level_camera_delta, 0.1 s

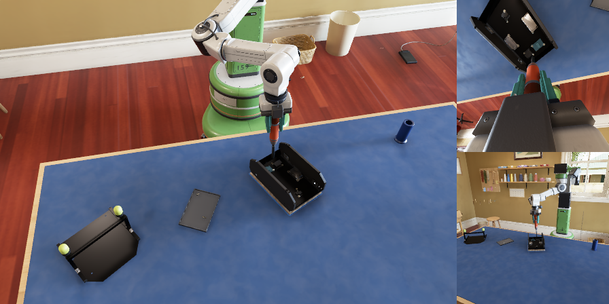R 151 854 856, 6 100 -2, -99 6 -10, 30. Base. Camera 1819, 0 75 66, 100 0 0

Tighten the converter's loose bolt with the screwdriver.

R499499499500500500470 B500500500
